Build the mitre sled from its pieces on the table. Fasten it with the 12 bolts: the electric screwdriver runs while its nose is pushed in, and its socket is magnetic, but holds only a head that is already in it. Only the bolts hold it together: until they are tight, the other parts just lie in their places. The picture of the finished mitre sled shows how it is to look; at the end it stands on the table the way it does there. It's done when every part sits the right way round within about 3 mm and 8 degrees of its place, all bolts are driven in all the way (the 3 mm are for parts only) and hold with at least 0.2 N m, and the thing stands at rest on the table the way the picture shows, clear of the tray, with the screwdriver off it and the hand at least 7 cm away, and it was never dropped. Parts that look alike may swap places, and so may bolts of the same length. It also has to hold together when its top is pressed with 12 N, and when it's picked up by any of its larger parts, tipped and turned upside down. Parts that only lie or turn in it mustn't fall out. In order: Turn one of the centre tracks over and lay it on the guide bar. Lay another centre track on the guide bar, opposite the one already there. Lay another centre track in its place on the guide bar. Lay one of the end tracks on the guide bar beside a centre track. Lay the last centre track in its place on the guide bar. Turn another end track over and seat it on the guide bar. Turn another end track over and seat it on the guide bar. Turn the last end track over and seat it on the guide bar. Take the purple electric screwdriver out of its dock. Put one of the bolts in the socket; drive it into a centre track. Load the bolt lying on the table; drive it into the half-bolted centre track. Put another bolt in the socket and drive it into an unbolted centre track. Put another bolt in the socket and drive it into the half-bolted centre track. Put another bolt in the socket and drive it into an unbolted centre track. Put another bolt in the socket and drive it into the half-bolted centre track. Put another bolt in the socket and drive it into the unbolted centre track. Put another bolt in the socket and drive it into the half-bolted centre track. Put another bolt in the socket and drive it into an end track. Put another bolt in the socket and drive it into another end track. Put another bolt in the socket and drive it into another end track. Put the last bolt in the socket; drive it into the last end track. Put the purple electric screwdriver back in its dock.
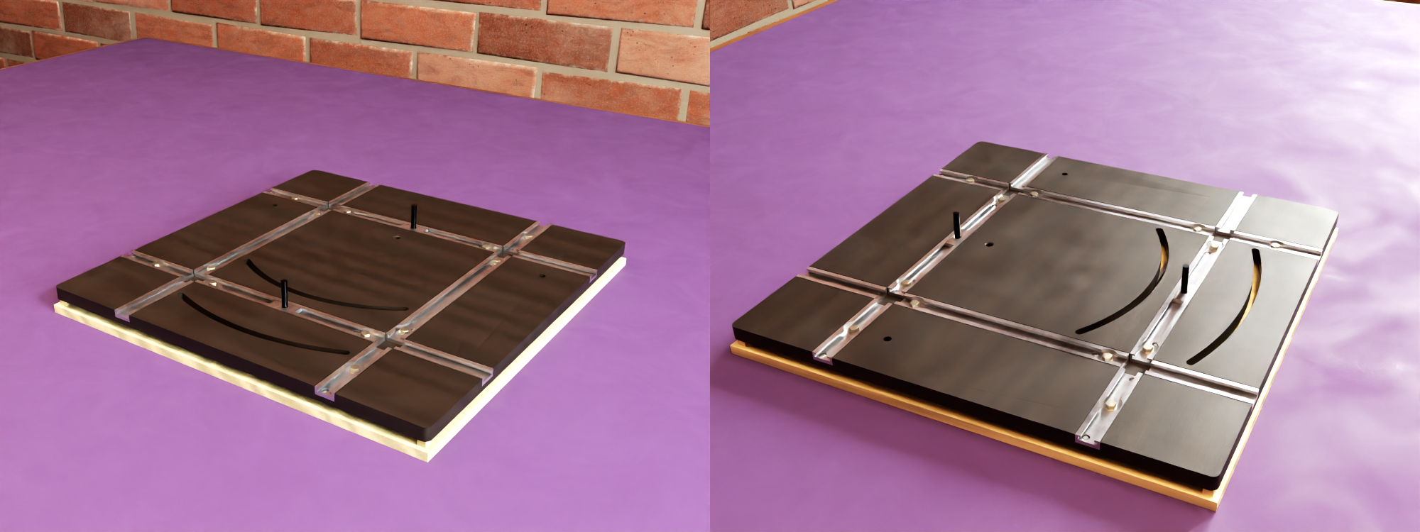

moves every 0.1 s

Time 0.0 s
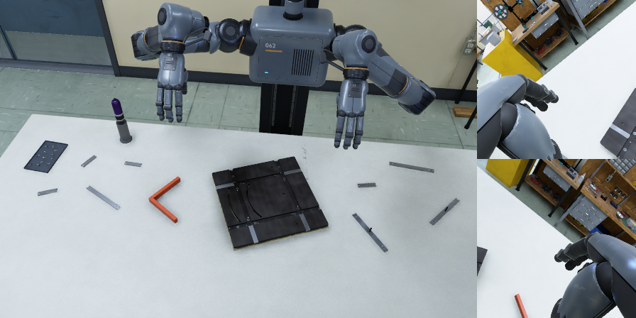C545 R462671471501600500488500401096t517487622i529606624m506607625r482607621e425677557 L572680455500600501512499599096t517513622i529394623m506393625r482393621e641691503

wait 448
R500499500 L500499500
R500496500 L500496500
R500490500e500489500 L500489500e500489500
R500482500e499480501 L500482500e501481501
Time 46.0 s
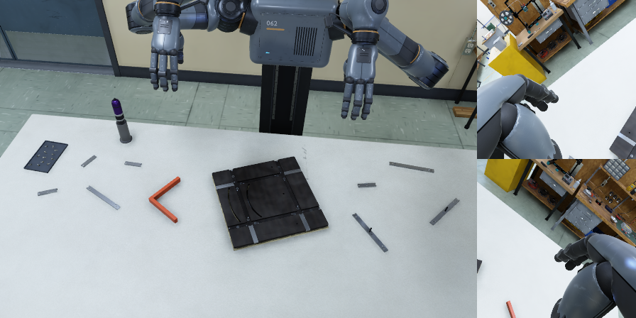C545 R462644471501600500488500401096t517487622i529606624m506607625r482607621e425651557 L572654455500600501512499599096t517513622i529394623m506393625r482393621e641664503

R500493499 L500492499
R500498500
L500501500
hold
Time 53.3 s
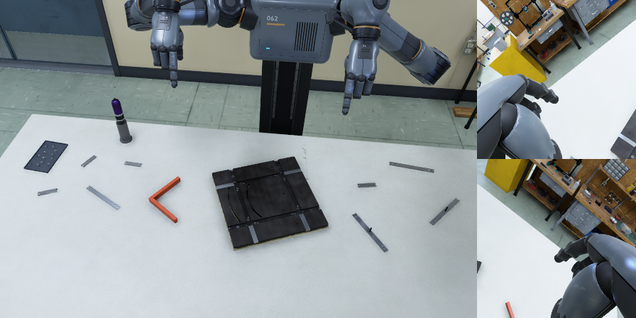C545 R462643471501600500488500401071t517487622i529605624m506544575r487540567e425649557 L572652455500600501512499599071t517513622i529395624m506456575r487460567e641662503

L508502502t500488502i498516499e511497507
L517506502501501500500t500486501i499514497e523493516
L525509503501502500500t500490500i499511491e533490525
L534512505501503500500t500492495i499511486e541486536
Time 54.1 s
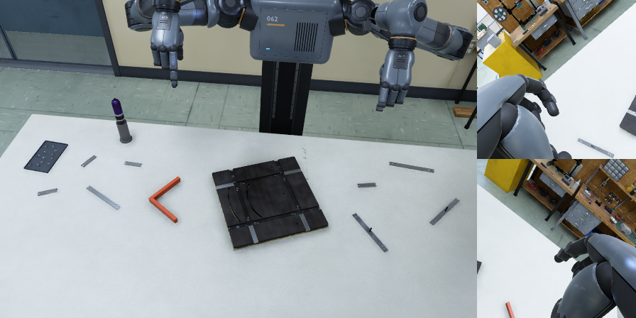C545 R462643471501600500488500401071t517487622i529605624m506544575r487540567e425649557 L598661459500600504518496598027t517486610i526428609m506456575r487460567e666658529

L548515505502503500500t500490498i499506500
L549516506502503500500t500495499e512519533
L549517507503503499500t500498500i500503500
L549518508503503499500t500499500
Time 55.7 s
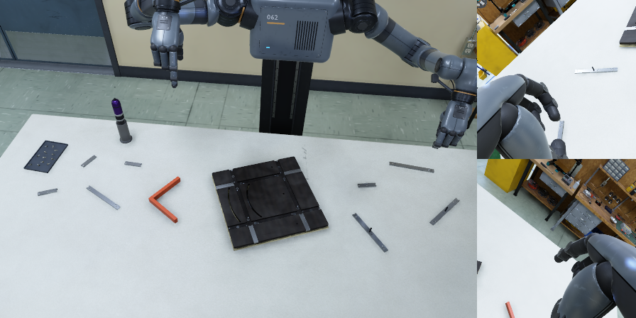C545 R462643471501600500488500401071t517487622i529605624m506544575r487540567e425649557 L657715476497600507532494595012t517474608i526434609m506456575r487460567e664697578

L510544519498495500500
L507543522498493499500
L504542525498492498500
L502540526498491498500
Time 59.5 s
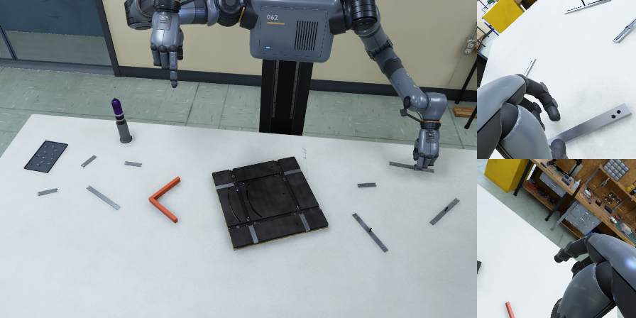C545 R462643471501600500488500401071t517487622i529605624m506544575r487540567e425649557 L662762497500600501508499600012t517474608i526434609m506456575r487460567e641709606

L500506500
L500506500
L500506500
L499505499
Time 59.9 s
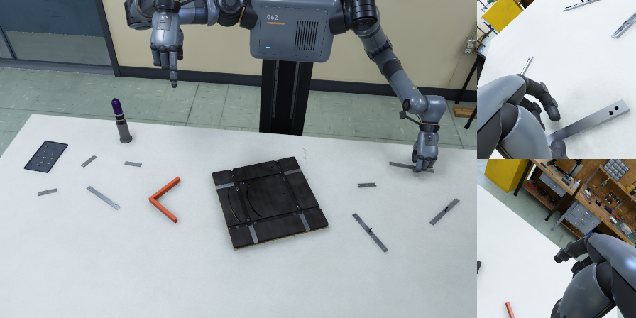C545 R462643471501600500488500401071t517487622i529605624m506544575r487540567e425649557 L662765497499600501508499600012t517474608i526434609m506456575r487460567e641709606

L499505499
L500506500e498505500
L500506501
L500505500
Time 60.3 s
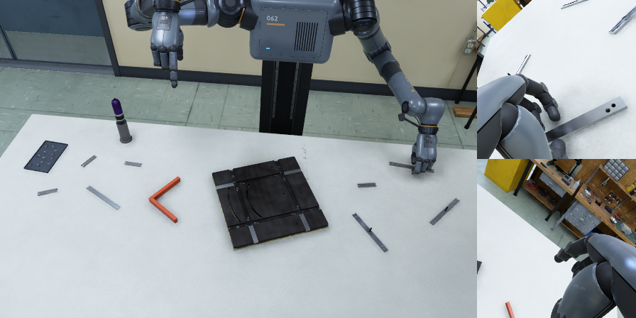C545 R462643471501600500488500401071t517487622i529605624m506544575r487540567e425649557 L662767497500600501508499600012t517474608i526434609m506456575r487460567e640711605

L500505500
L500506500
L500500500
hold
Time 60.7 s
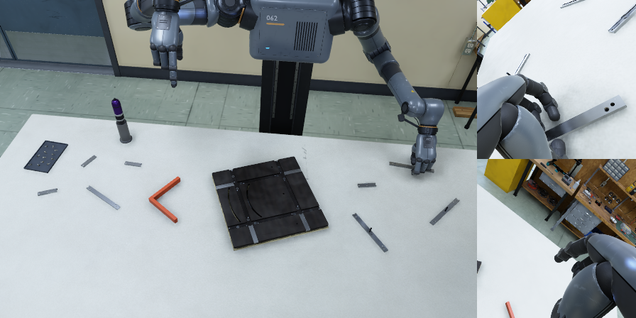C545 R462643471501600500488500401071t517487622i529605624m506544575r487540567e425649557 L662767497500600501508499600012t517474607i526434609m506456575r487460567e640711605

hold
L500500500
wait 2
Lt500496500i500504500
Lt500495500i500505500
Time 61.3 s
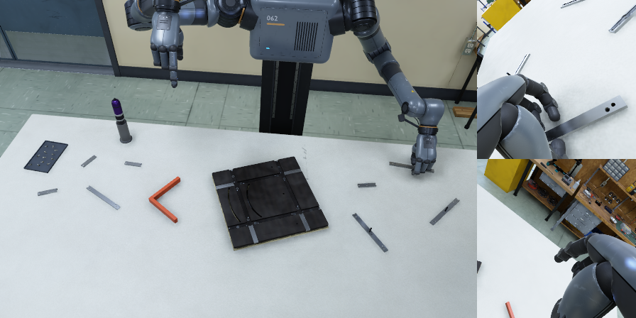C545 R462643471501600500488500401071t517487622i529605624m506544575r487540567e425649557 L662768497500600501508499600010t517472608i526436609m506456575r487460567e640711605

Li500505500
Li500505500
Li500505500
Lt500499500i500505500
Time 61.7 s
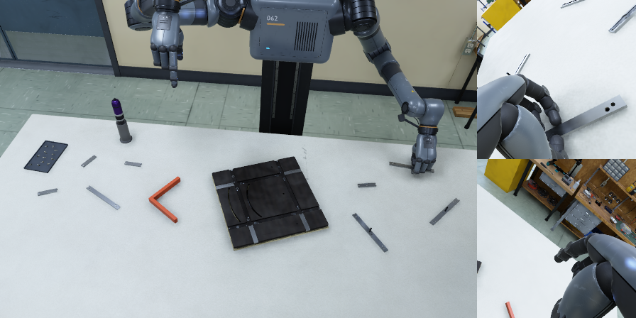C545 R462643471501600500488500401071t517487622i529605624m506544575r487540567e425649557 L662768497500600501508499600003t517469608i525442609m506456575r487460567e640711605

Lt500498500i500505500
Lt500501500i500501500
L501501500t500499499i500501499m500500498r500500498
Li500501498m500500497r500500497
Lt501496499i500503499
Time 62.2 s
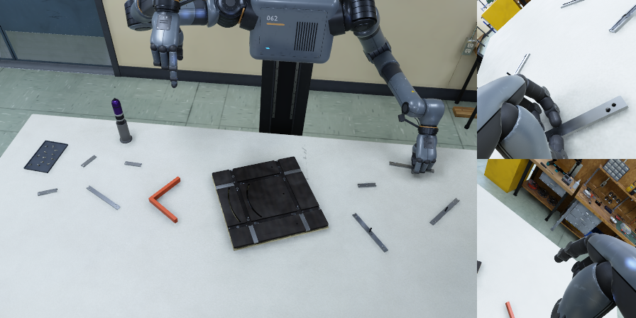C545 R462643471501600500488500401071t517487622i529605624m506544575r487540567e425649557 L662768497500600501508499600003t517469607i525443609m506456573r487460565e640711605

Lt500497499m500500497r500500497
Lm500500497
Lr500499498
L500501500
hold
Lm500500499
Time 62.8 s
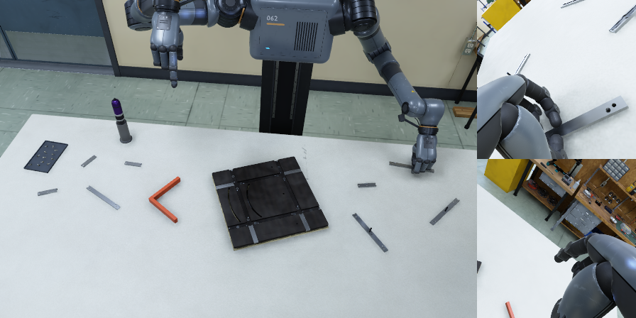C545 R462643471501600500488500401071t517487622i529605624m506544575r487540567e425649557 L662767497500600501508499600002t517468607i525444609m506456569r487459562e640711605

hold
hold
hold
hold
hold
hold
Lt501498500
hold
Li500503498
Lt500498500
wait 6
Rt500505502i499490502 L500500500
Rt500511502i498484500 L500498500
Ri499485498 L500495500
Rt500510500i499488492 L500491500i500503499
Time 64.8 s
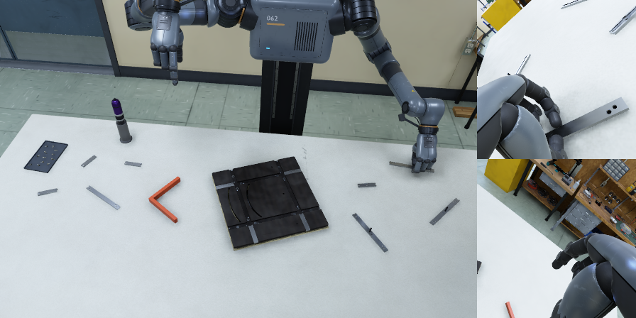C545 R462643471501600500488500401052t517497624i527588623m506544575r487540567e425649557 L662766496500600501508499600002t517468608i525444608m506456569r487459562e640710605

Rt500509496i499489486 L499487501500502500500t501497499
Rt500510491i499489487 L497484501500504501500
Rt500512486i499490492 L495482502500507503500
Rt500512487i499490497 L493483504500511505500
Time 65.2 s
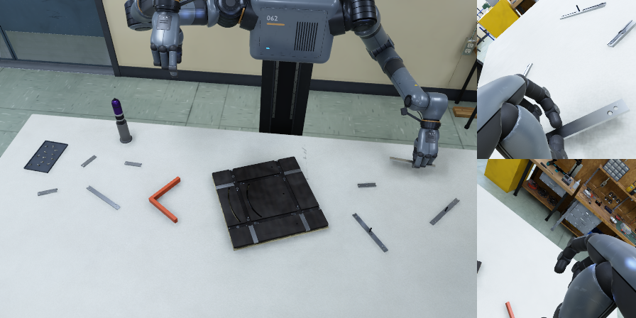C545 R462643471501600500488500401034t517509616i527576610m506544575r487540567e425649557 L661760497498600501514499599002t517468608i525444609m506456569r487459562e643708606

Rt500511491i499494499 L490483506501515507500
Rt500511497i499495500 L487483507502518508500
Rt500506499i500496500 L485482507502520509500
L485483508503521509500
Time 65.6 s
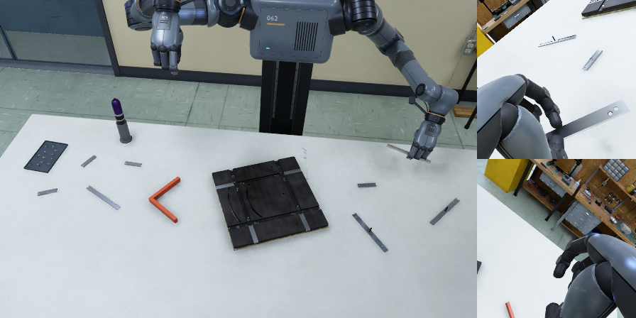C545 R462643471501600500488500401018t517522608i526569609m506544575r487540567e425649557 L655752500487599505539500592002t517468608i525444609m506456569r487459562e651702606

Rt500501500 L485483508504522509500
Rt500502500 L485482508505521509500
L486482507505521509500
Rt500500499i500499500 L486483506506521508500
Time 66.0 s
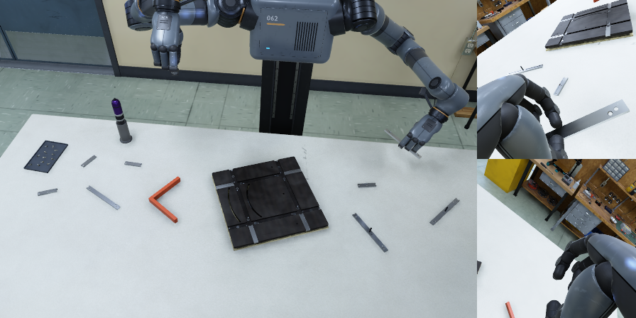C545 R462643471501600500488500401015t517524608i526567609m506544575r487540567e425649557 L648745504478596517566502575002t517468608i525444609m506456569r487459562e658698599

Rt500502499i500496499m500500499r500500499 L485484506507521507500
Rt500506498i499493497m500500497r500500497 L485485504507520507500
Rt501508498i500492497 L484486501508516506500
Rt500501501i500503501m500500501r500500501 L483489497508511505500
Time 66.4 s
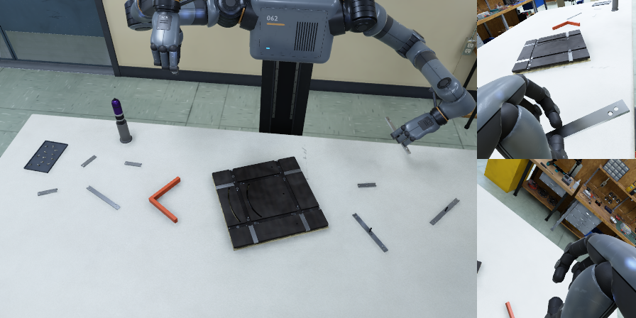C545 R462643471501600500488500401007t518529606i525560607m506544573r487540565e425649557 L641738507476591533585503553002t517468608i525445609m506456569r487459562e663696589

L482491491509506505500
L481493485510500506500
L481495482509496505500
Rt500499500 L481497480509493505500
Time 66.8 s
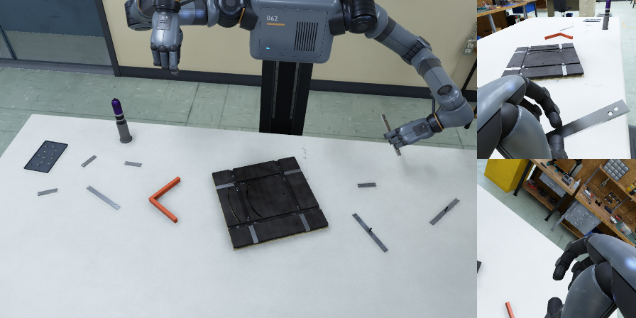C545 R462643471501600500488500401011t517527608i526566609m506544575r487540567e425649557 L632734502471584546586502551002t517468608i525445609m506456569r487459562e665697578

L482498479509492505500
L481497479509492506500
L481498480509492506500
L481500480509491506500
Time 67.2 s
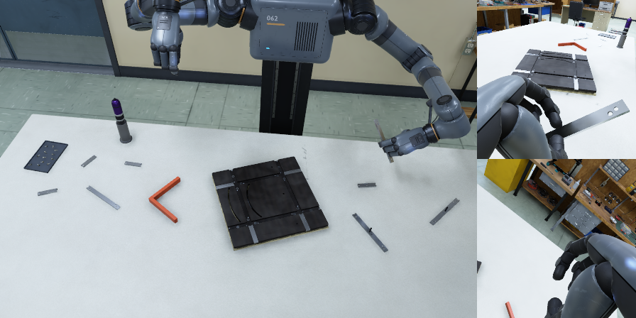C545 R462643471501600500488500401012t517527608i526566609m506544575r487540567e425649557 L623733493458573553579501561002t517468608i525445609m506456569r487459562e664699569

R501502500500500498500 L481500480508491506500
R502505500500500496500 L481499480508492507500
R505511500499500492500 L481499480508492507500
R508518499498500486500 L481498480508492507500
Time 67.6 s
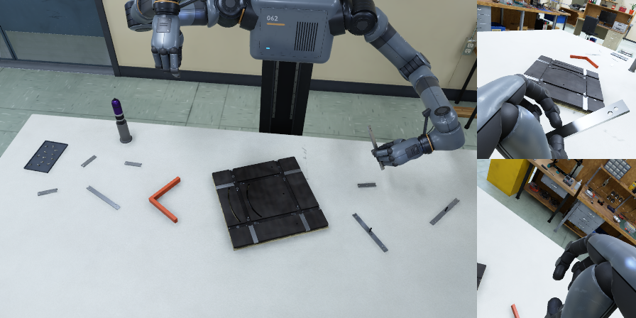C545 R463645471508600499488500401012t517527608i526566609m506544575r487540567e424651558 L614732484444561556571499571002t517468608i525445609m506456569r487459562e661703562

R511526499498500480500 L481497481507491507500
R513531499497500476500 L480498481507491508500
R514535498496500473500 L479499481507492508500
R515537498497500471500 L480499481507492508500
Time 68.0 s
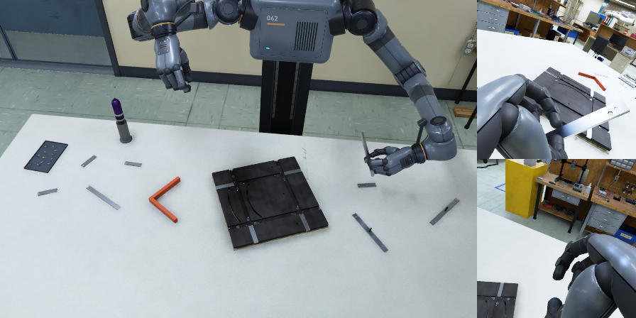C545 R470658470542591494488499401012t517527608i526566609m506544575r487540567e423666566 L605731475431547555562498579002t517468608i525445609m506456569r487459562e656707556

R516538498497500471500 L479499482506491508500
R516538498496500471500 L477500484505491508500
R516538498496500471500 L474501487505492508500
R517539498497500471500 L470502490504492507500
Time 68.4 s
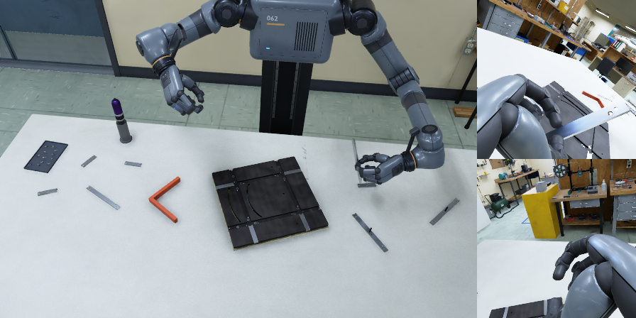C545 R479674469577563490488499401012t517527608i526566609m506544575r487540567e430691575 L594730468420533549552498586002t517468608i525445609m506456569r487459562e651712554

R518539497497500474500 L466503493503492506500
R519540497497500477500 L463504495503491506500
R522542498498500480500 L460504497503491506500
R523543498498500484500 L459503498502492506500
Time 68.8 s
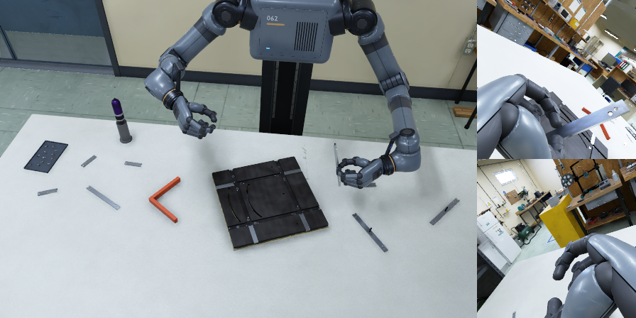C545 R488690467594531488488500401012t517527608i526566609m506544575r487540567e443710582 L577732465411523540541497591002t517468608i525445609m506456569r487459562e644717556

R524545497499500487500 L459503498501492506500t501496498
R525545497499500489500 L459503497501491506500
R526544497499500491500 L460503497502491507500
R527545497499500491500 L461504497502492507500t500497498i500502499
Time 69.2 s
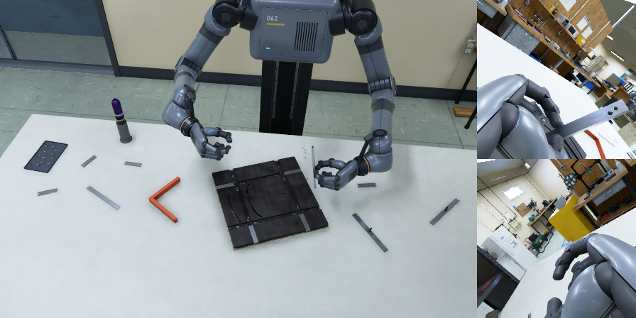C545 R499709466598514488488500401012t517527608i526566609m506544575r487540567e456719585 L559733463405513529530499596001t517468608i525444609m506456569r487459562e635723559

R527544498499500491500 L461504497501492506500
R527542497499500493500 L461504497501491505500
R529536496500500494500 L464504498501492505500
R532526495500501495500 L469504499500494505500t501497499
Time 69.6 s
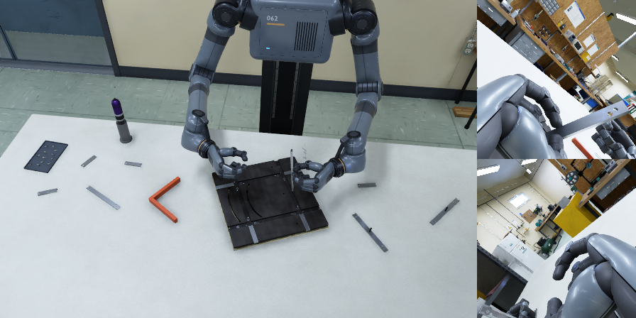C545 R511727464599502488488500401012t517527608i526566609m506544575r487540567e468725584 L542734462402504518518499598001t517468607i525444609m506456569r487459562e625727561

R532517495500501497500 L477503499500495504500
R528509496500500499500 L485501499
R521503498 L491501500500498501500
R514501499
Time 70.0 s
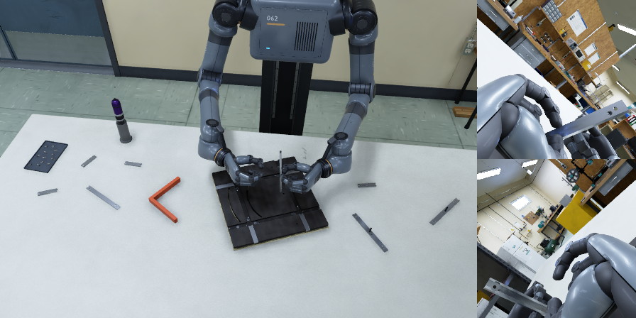C545 R523732462599499487487500401012t517527608i526566609m506544575r487540567e475728582 L534735461401500513513500599001t517468607i525444609m506456569r487459562e619728562

R509499500 Le503499499
R504499500 L500500500
R501500500
L500500500
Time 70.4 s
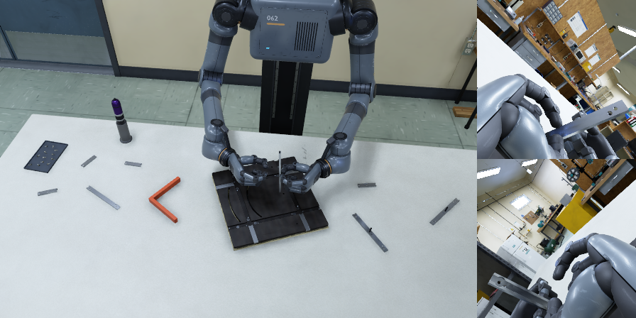C545 R526732462599499487487500401012t517527608i526566609m506544575r487540567e475728582 L534735461401500513513500599001t517468607i525444609m506456569r487459562e620728562

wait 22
Lt501498499
hold
hold
hold
hold
hold
Li500503498
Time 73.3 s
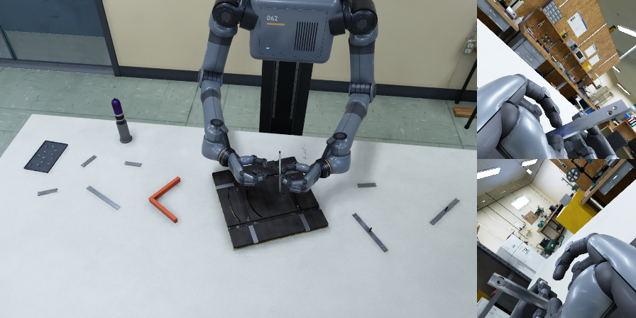C545 R525732462599499487487500401012t517527608i526566609m506544575r487540567e475728582 L534735461401500513513500599001t517468607i525444609m506456569r487459562e620728562

hold
hold
R501500500 Li500503499
R503500500500500499500
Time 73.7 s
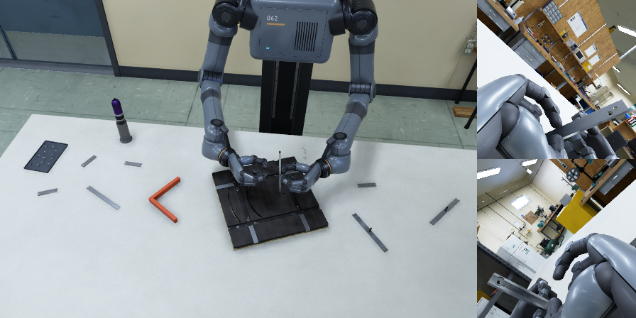C545 R526732462599499487487500401012t517527608i526566609m506544575r487540567e475728582 L534735461401500513513500599002t517468607i525444609m506456569r487459562e620728562

R506500500500500498500
R509501500500500496500
R512501499500500495500
R513500499499499496500e505501496
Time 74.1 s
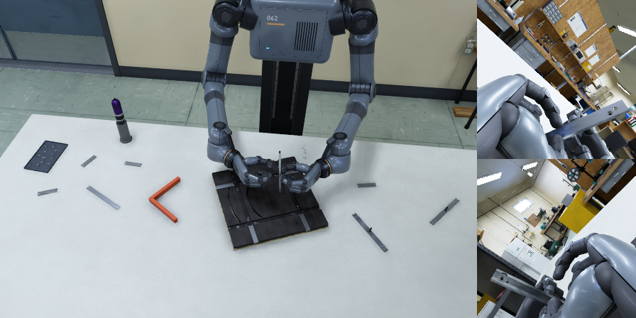C545 R530732462599493488488501401012t517527608i526566609m506544575r487540567e479728582 L534735461401500513513500599001t517468607i525444609m506456569r487459562e620728562

R512500499499499497500
R509500499500500498500e497500497
R507499500
R506499500500500499500
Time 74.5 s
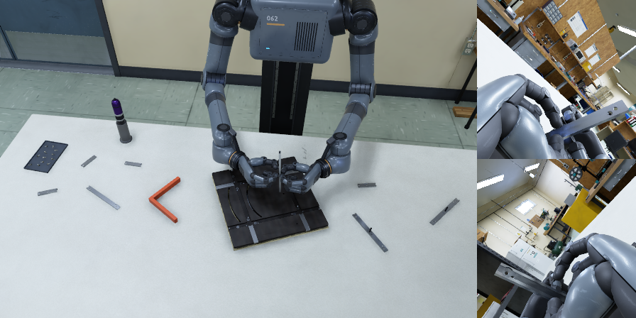C545 R534732462599490488488500401012t517527608i526566609m506544575r487540567e478728580 L534735461401500513513500599001t517468607i525444609m506456569r487459562e620728562

R506500500
R504500500
R502499500
R501499500
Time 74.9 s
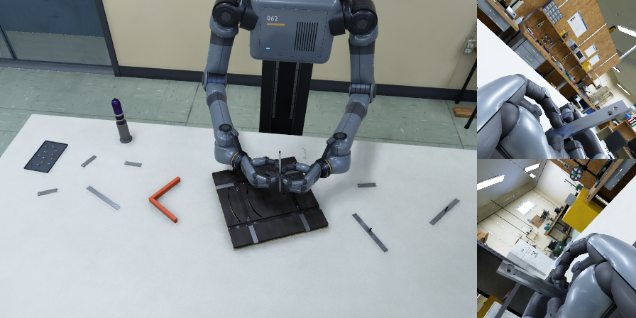C545 R536731462599489488488500401012t517527608i526566609m506544575r487540567e479729580 L534735461401500513513500599001t517468607i525444609m506456569r487459562e620728562

hold
Rt500502500i500499500
Rt500505500i500495500 Lt500498500
hold
Ri500495500
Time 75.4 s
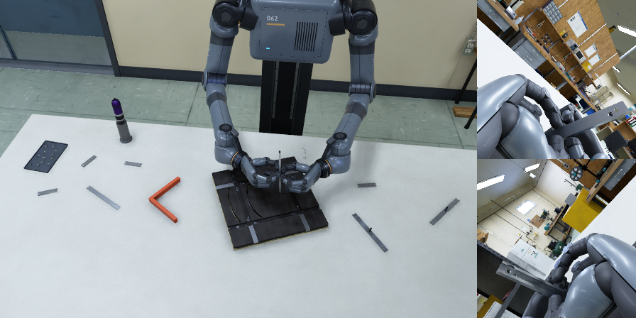C545 R536731462599489488488500401005t517531608i525562609m506544575r487540567e479729580 L534735461401500513513500599002t517468608i525445609m506456569r487459562e620728562

Ri500495500 Lt501497499
Rt500501500i500495500
Rt500496500i500495500
Ri500495500
